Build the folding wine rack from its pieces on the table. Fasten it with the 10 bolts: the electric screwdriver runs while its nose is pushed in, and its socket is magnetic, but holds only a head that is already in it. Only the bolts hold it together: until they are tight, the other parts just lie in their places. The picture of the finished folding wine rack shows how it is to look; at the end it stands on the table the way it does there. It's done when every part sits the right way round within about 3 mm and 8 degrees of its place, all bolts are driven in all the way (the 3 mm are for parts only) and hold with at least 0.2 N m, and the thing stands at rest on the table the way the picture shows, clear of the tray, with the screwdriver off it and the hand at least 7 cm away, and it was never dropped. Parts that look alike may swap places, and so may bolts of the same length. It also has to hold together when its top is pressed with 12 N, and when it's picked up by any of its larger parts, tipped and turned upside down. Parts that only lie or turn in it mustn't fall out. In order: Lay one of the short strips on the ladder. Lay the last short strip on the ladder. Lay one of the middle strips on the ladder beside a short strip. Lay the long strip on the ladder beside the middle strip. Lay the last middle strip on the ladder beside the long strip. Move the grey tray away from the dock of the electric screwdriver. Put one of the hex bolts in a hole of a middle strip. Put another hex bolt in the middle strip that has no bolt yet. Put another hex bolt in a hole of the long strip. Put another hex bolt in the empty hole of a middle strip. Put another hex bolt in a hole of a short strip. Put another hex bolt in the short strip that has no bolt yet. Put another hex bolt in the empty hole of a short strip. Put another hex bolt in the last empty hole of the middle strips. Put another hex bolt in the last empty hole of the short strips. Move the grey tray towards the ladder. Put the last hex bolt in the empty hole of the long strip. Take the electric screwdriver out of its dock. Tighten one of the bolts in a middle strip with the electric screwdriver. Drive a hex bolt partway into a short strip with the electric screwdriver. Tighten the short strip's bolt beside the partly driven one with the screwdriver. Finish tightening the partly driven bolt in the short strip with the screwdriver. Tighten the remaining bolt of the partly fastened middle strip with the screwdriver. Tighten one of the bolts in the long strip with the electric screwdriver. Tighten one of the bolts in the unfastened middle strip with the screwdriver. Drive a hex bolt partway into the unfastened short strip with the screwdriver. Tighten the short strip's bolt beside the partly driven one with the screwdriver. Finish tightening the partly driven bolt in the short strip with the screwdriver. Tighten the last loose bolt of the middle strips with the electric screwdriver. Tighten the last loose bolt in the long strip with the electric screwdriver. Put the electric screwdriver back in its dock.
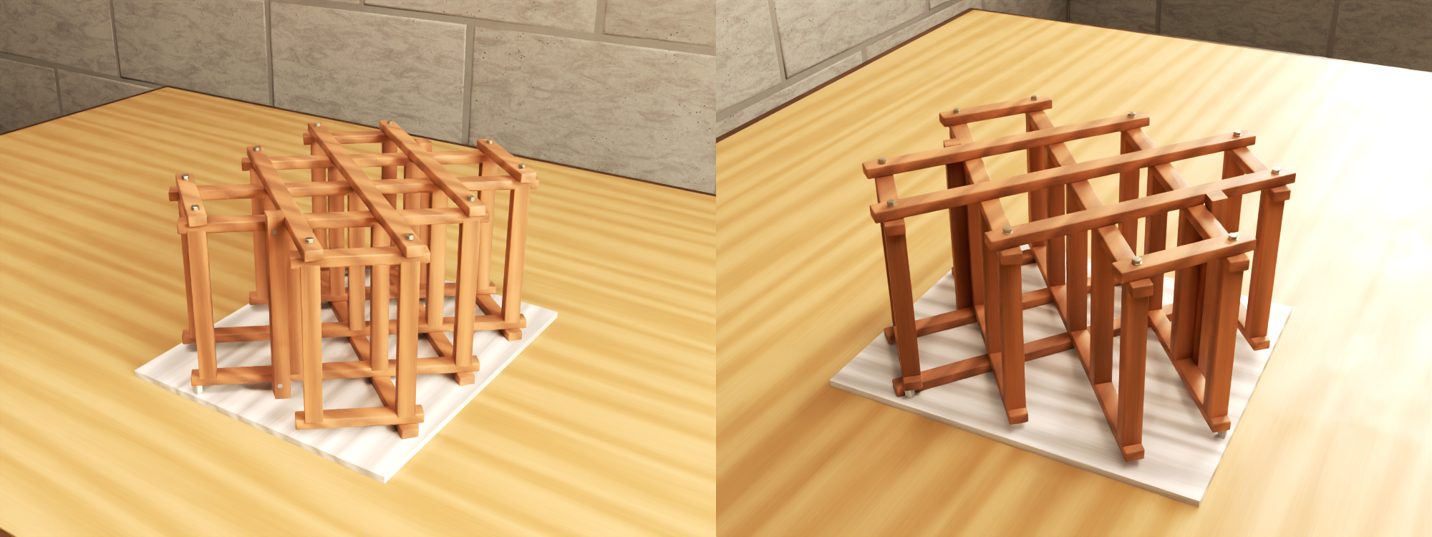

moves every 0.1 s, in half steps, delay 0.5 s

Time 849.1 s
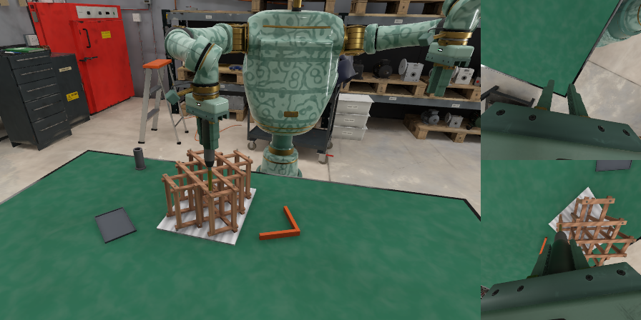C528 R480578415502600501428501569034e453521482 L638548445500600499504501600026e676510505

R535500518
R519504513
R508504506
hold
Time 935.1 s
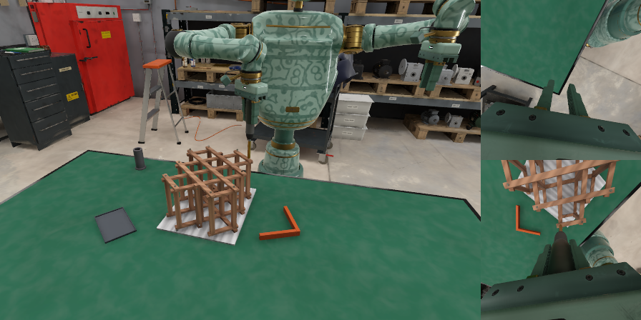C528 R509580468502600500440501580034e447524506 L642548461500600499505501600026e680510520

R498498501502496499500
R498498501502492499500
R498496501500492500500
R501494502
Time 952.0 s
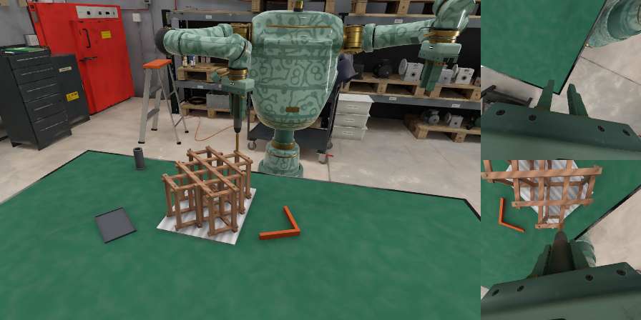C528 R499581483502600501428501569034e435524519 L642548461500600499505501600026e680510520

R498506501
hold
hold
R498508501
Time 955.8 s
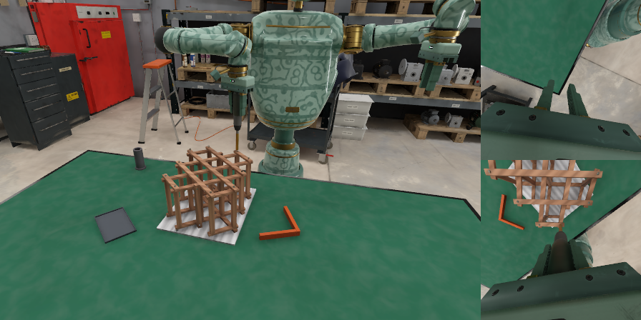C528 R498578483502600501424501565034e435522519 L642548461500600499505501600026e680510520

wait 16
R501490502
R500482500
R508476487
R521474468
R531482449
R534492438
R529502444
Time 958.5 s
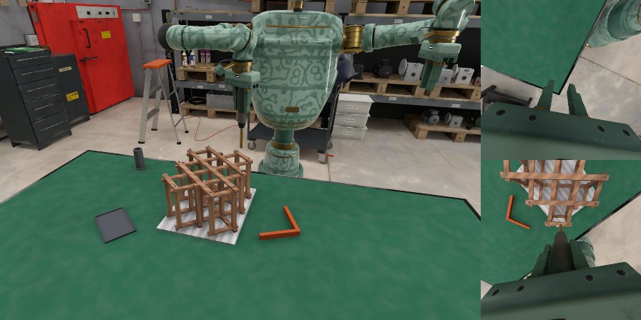C528 R503574475502600501424501565034e439520513 L642548461500600499505501600026e680510520

hold
hold
R501498502
hold
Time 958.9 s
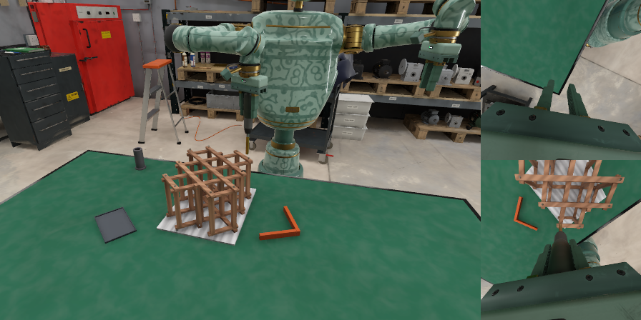C528 R507575466502600501424501565034e446520507 L642548461500600499505501600026e680510520

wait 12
R501500504
R503502508
R503504508
R504504507
R504506505
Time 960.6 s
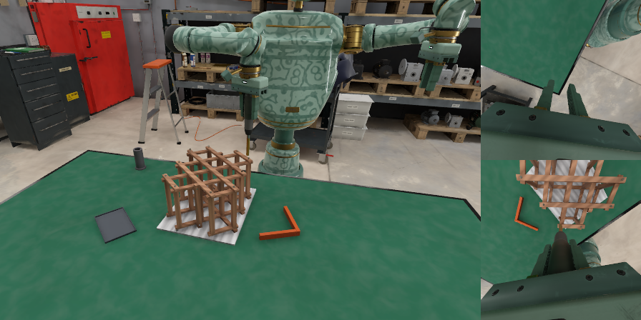C528 R508576466502600501424501565034e447520506 L642548461500600499505501600026e680510520

R503506503
R501504504
R501502504
R501502502
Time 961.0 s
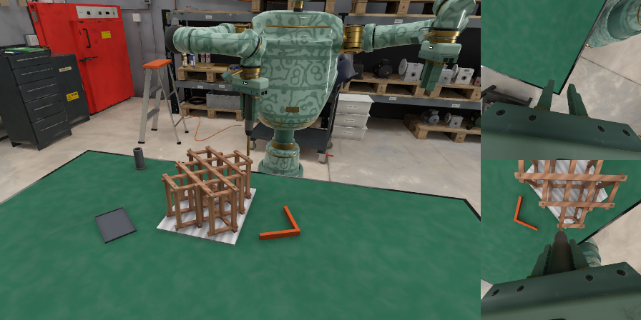C528 R508577467502600501424501565034e447521506 L642548461500600499505501600026e680510520

R501504502
R501504502
R499508503
R499510503
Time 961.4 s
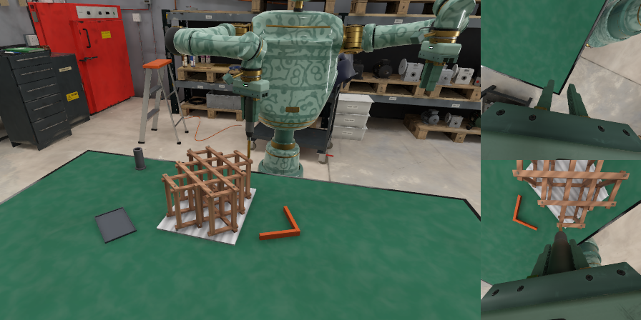C528 R509579467502600501424501565034e447522506 L642548461500600499505501600026e680510520

R499510503
hold
R500508500
hold
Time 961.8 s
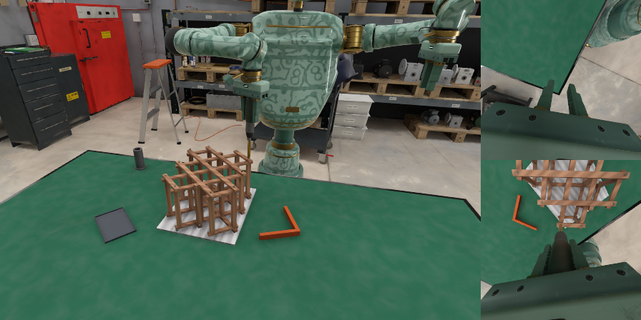C528 R509579468502600500424501565034e447522506 L642548461500600499505501600026e680510520

R497510499
hold
R498508501
hold
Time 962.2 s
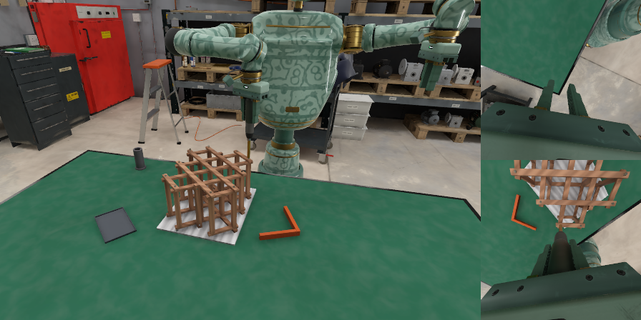C528 R509580468502600501424501565034e447523506 L642548461500600499505501600026e680510520

R498508501
hold
hold
hold
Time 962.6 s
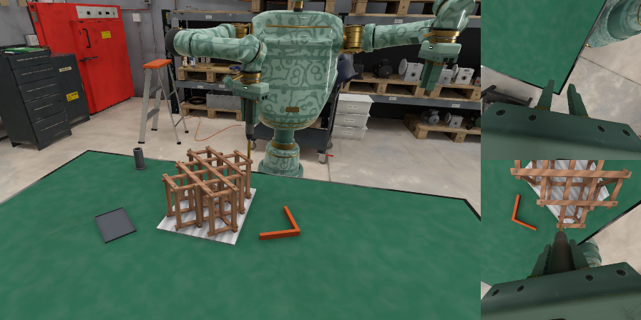C528 R509580468502600501424501565034e447523506 L642548461500600499505501600026e680510520

hold
hold
hold
R498508501
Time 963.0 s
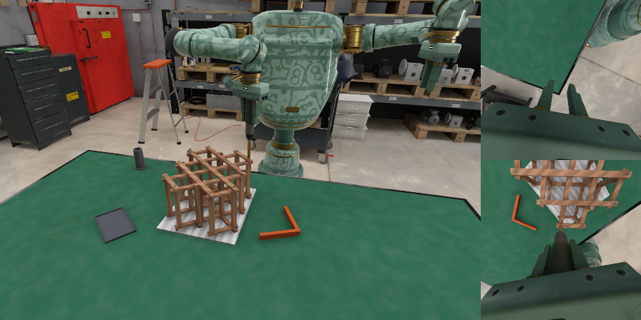C528 R509580468503600501424501565034e447523506 L642548461500600499505501600026e680510520

hold
hold
R500506500
hold
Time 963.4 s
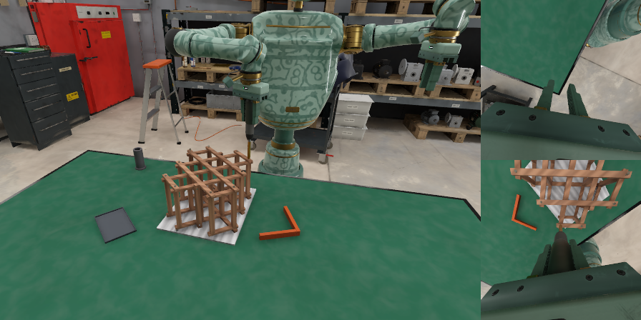C528 R509581468503600501424501565034e447523506 L642548461500600499505501600026e680510520

hold
R500508500
hold
hold
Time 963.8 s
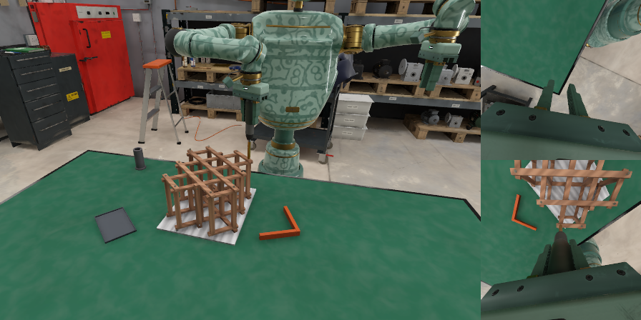C528 R509581468502600501424501565034e447523506 L642548461500600499505501600026e680510520

R498508501
hold
R500508500
hold
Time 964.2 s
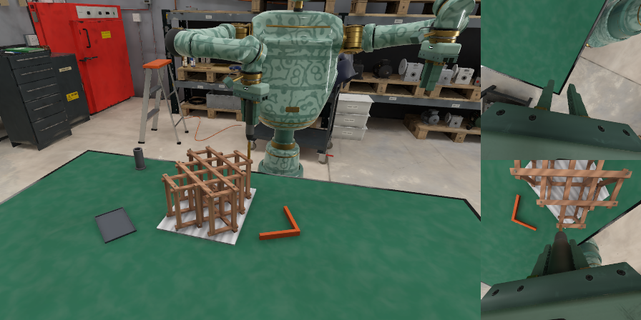C528 R509581468502600501424501565034e447523506 L642548461500600499505501600026e680510520

hold
hold
hold
R498508501
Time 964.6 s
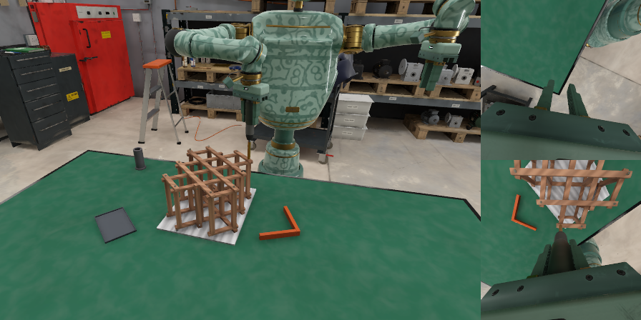C528 R509581468502600501424501565034e447523506 L642548461500600499505501600026e680510520

hold
hold
hold
hold
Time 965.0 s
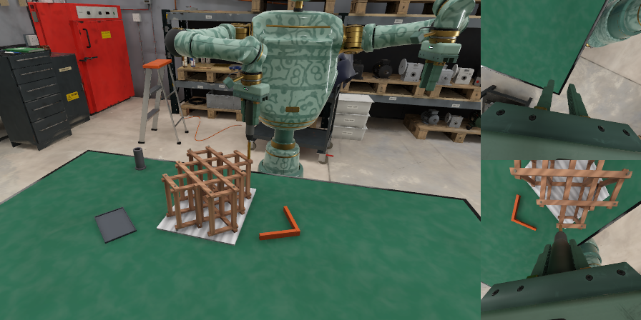C528 R509581468502600501423501564034e447523506 L642548461500600499505501600026e680510520

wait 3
R501504502
R501500502
R499498503500494500500
R499496503500490500500
R499496503
R499492503
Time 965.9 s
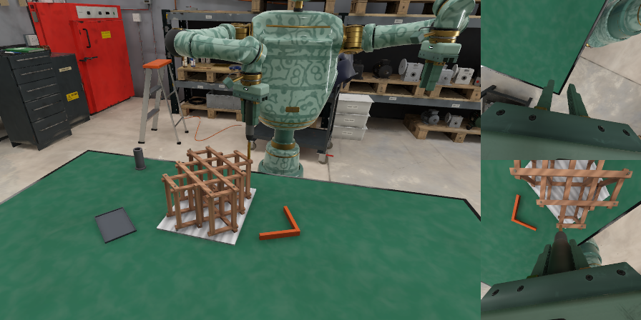C528 R509581468502600501424501565034e447523506 L642548461500600499505501600026e680510520

R497490503
hold
R499492504
hold
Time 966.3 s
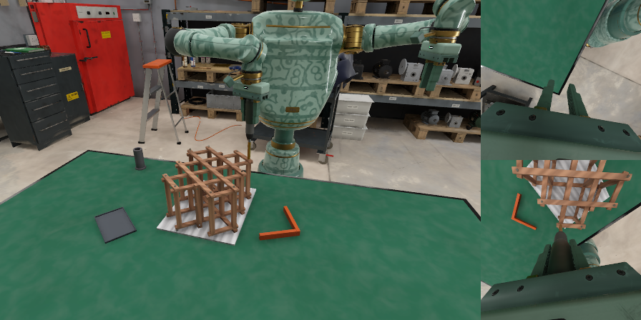C528 R509580468502600500421501562034e447523506 L642548461500600499505501600026e680510520

hold
hold
hold
hold
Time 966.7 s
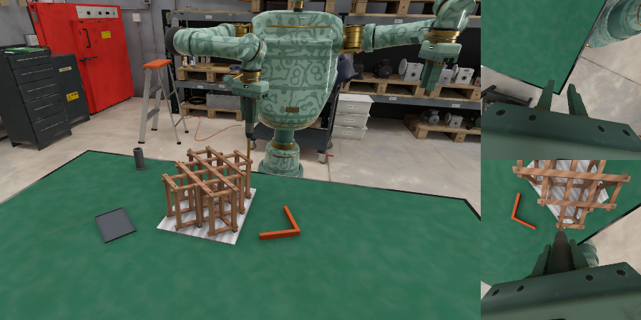C528 R508579468502600501421501562034e447522506 L642548461500600499505501600026e680510520

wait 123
R501496502
R501488502
R499478503
R481468513
R456462525
R430470536
R414484546
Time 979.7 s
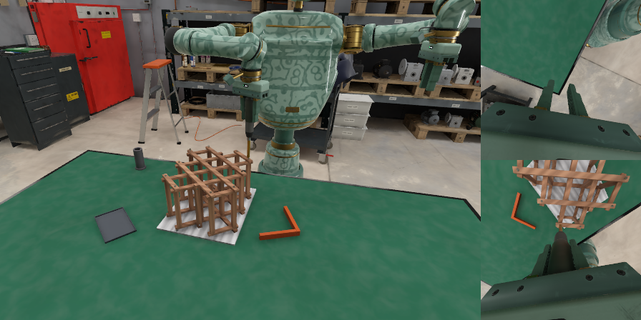C528 R509579468502600501421501562034e447522506 L642548461500600499505501600026e680510520

R409492550
R411494549
R417498547
R427502546
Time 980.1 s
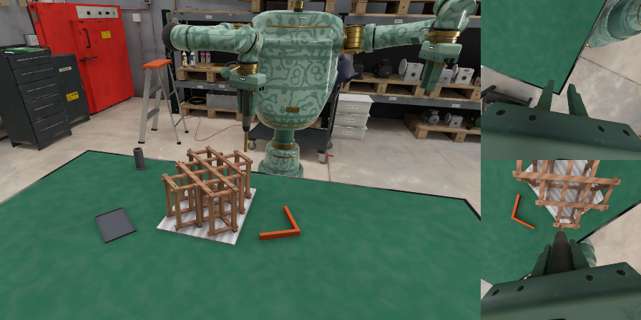C528 R502572472502600500421501562034e439518514 L642549461500600499505501600026e680510520

R439508538
R454510526
R473510513
R489510506
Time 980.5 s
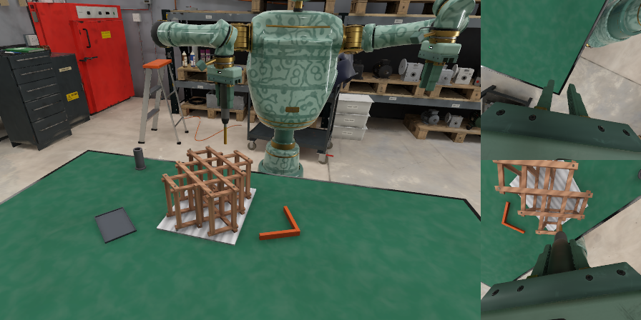C528 R483571481502600500421502562034e427519531 L642548461500600499505501600026e680510520

R498506501
hold
hold
hold
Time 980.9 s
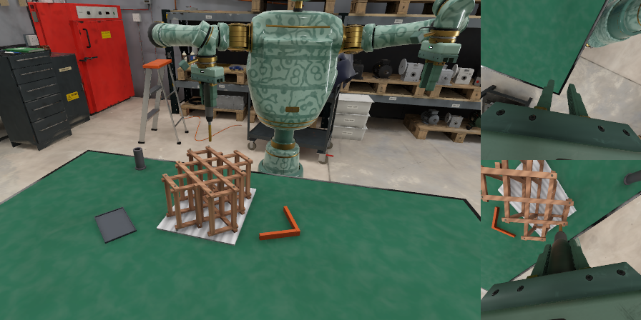C528 R471573488502600501421501562034e423520542 L642548461500600499505501600026e680510520

hold
hold
hold
hold
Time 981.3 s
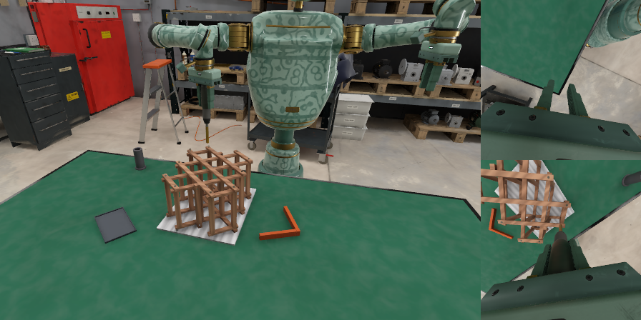C528 R471574488502600501421501562034e423521543 L642548461500600499505501600026e680510520

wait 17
R499498503500502500500
R499500503500508500500
R499500503500514500500
R499500503500520500500
R499500503500520500500
R499500503500516500500
R499498503500510500500
R498498501500506500500
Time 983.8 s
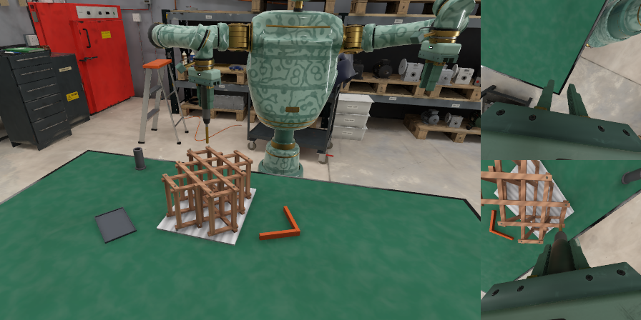C528 R470575489502600501424501565034e423521543 L642548461500600499505501600026e680510520

hold
hold
hold
hold
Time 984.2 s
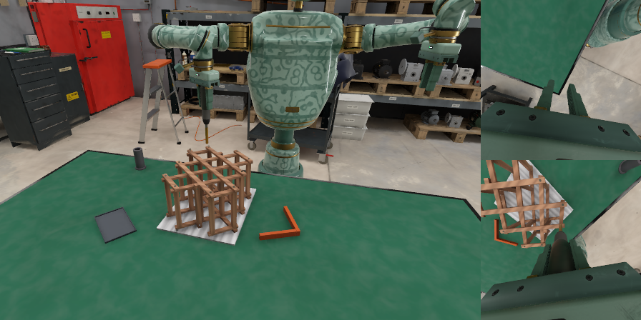C528 R470575489502600501433501574034e422521543 L642548461500600499505501600026e680510520

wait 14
R501498504
R504500505
R506502506
R508504506
R506504506
R503502503
R501500502
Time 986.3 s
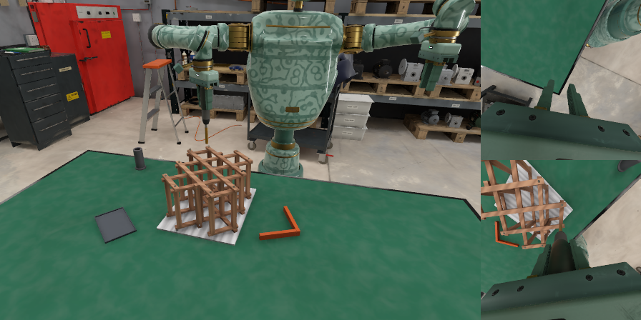C528 R470576489502600501434501575034e422521544 L642548461500600499505501600026e680510520

R500500500
R500502500
R502502499
R503502501
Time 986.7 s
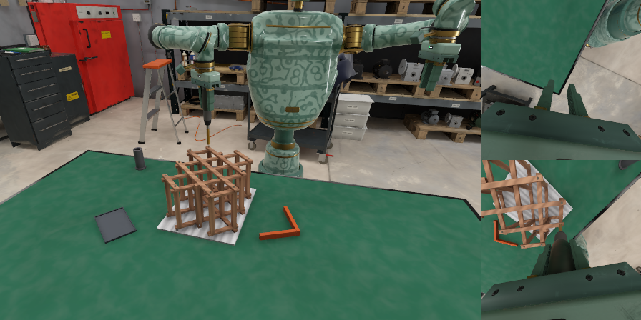C528 R471577490502600501434501575034e422521544 L642548461500600499505501600026e680510520

hold
R501500502
R503502501
hold
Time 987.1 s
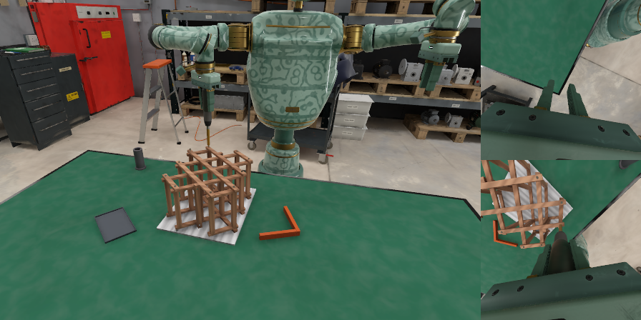C528 R471578490502600501434501575034e422522543 L642548461500600499505501600026e680510520

hold
hold
hold
hold
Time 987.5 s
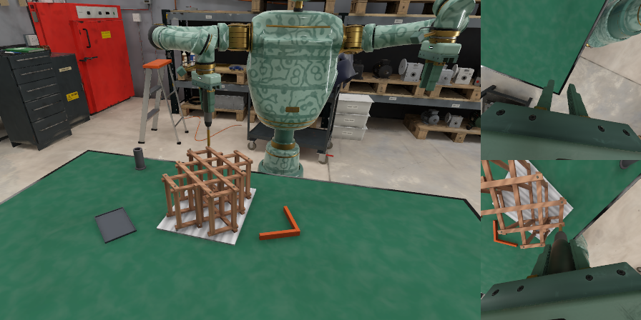C528 R472578490502600500434501575034e422522543 L642548461500600499505501600026e680510520

hold
hold
hold
R500500500
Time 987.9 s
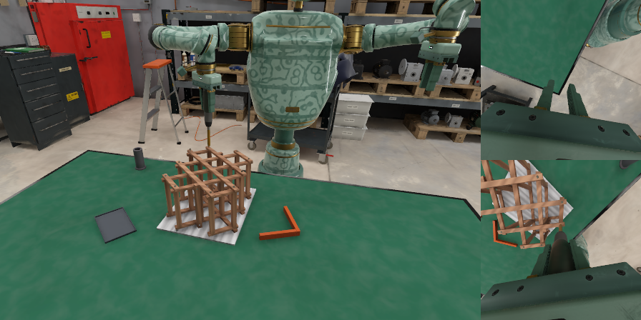C528 R472578490502600501434501575034e422522543 L642548461500600499505501600026e680510520

hold
R503502501
R501500504
R499500504
R497502503
R496502501
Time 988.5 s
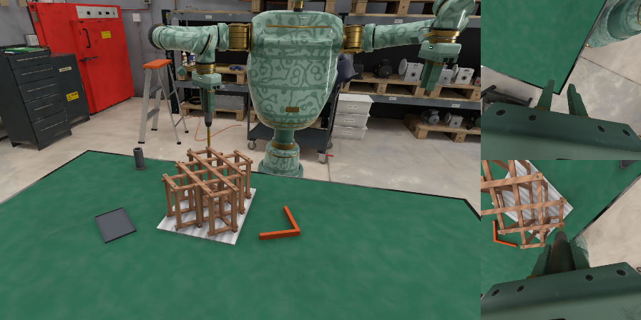C528 R472578490502600501434501575034e422522543 L642548461500600499505501600026e680510520

R497500499
R499500498
R502502499500502500500
hold
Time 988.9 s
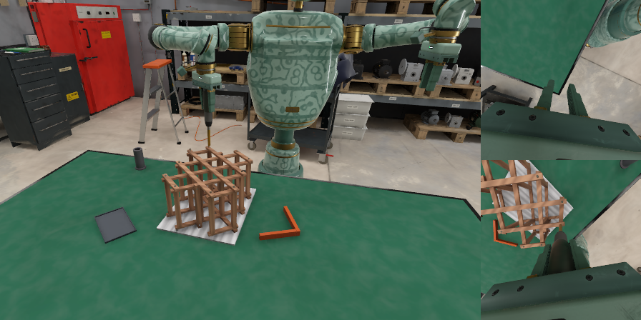C528 R472578490502600500434501575034e422522543 L642548461500600499505501600026e680510520

R500504500
R500508500
R500510500
R500510500
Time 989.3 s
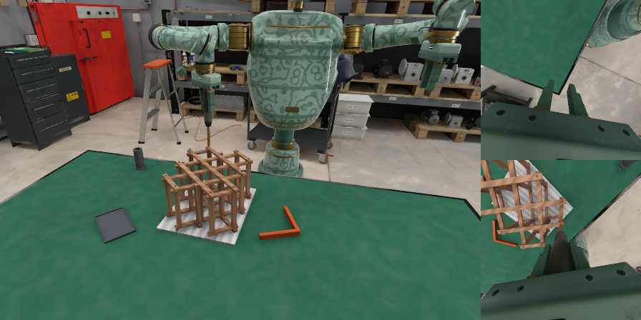C528 R472578490502600501434501575034e422522543 L642548461500600499505501600026e680510520

R500510500
R502510499
hold
hold
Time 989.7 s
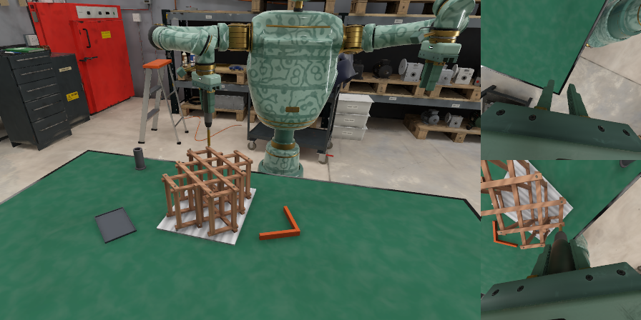C528 R472579490502600501435501576034e422522543 L642548461500600499505501600026e680510520

R500508500
hold
hold
hold
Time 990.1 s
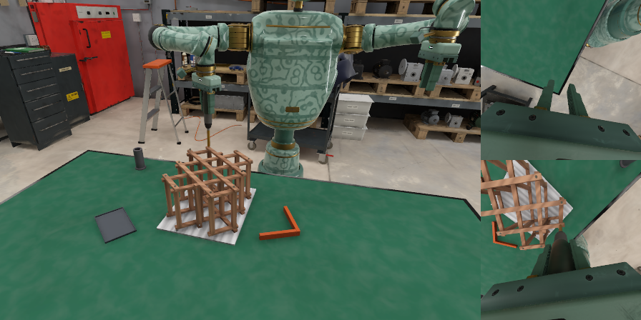C528 R472580490502600501435500576033e422522543 L642548461500600499505501600026e680510520

hold
hold
hold
R500508500
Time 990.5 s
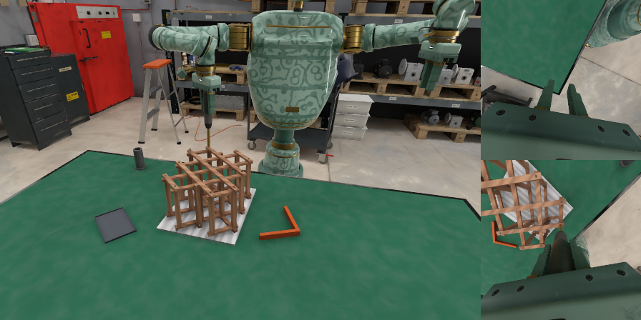C528 R472580490502600501435500576034e422522543 L642548461500600499505501600026e680510520

hold
hold
hold
hold
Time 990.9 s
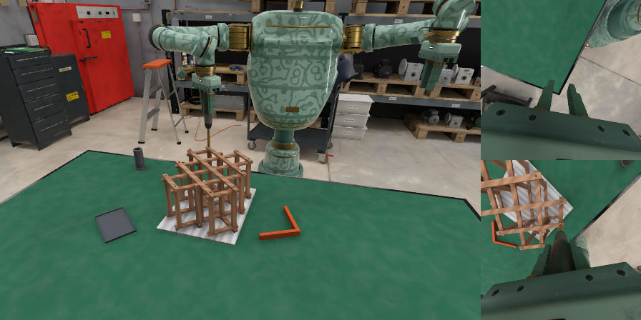C528 R472580490502600501435501576034e422522543 L642548461500600499505501600026e680510520

hold
R500508500
hold
hold
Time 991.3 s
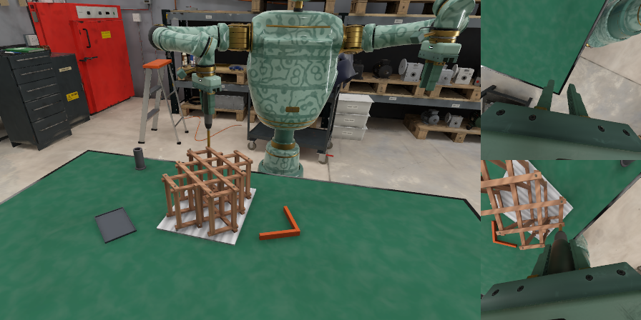C528 R472580490502600501435501576034e422522543 L642548461500600499505501600026e680510520

R497508499
R500498500
R499498498
hold
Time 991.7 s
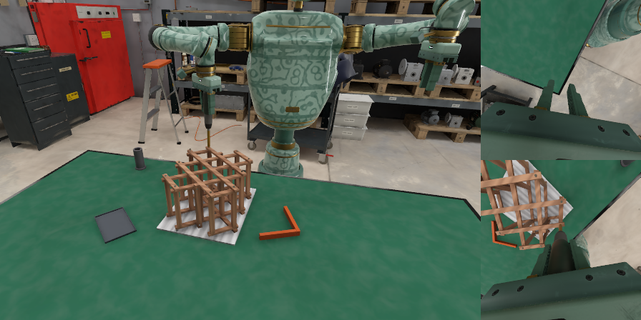C528 R472580490502600501435501576033e422522543 L642548461500600499505501600026e680510520

hold
R500502500
hold
hold
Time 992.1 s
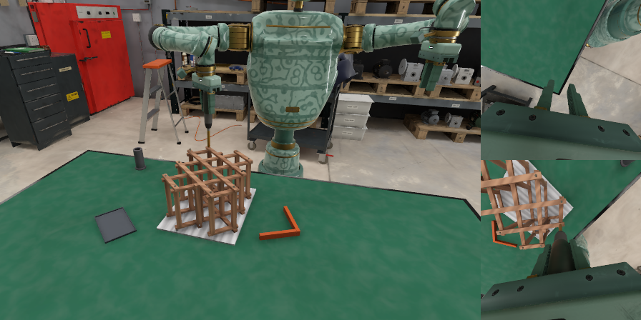C528 R472580490502600501435501576033e422522543 L642548461500600499505501600026e680510520

hold
R499504498
R499506498
hold
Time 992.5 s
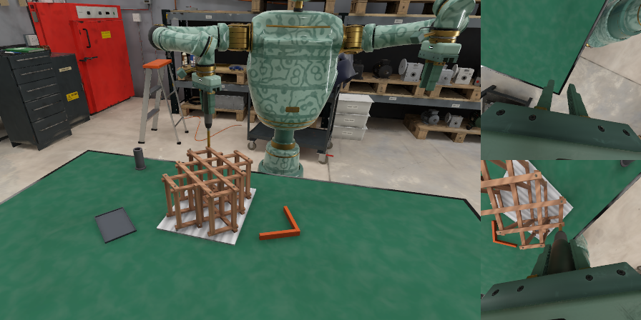C528 R472580490502600501435501576034e422522543 L642548461500600499505501600026e680510520

hold
hold
R500506500
hold
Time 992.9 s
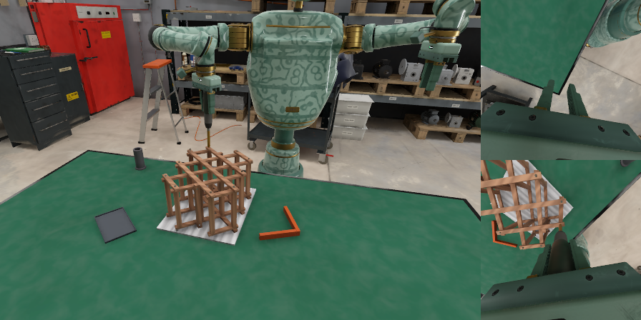C528 R472580490502600501435501576034e422522543 L642548461500600499505501600026e680510520

hold
hold
R497506499
hold
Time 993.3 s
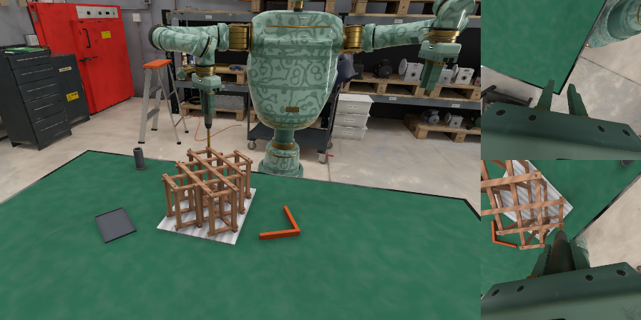C528 R472580490502600501435500576034e422522543 L642548461500600499505501600026e680510520

hold
hold
R500506500
hold
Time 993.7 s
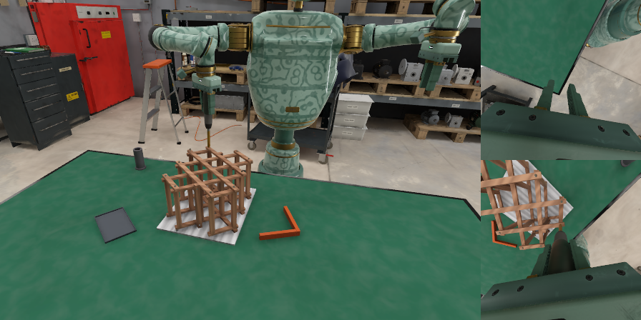C528 R472580490502600501435501576034e422522543 L642548461500600499505501600026e680510520

hold
hold
hold
R499506498
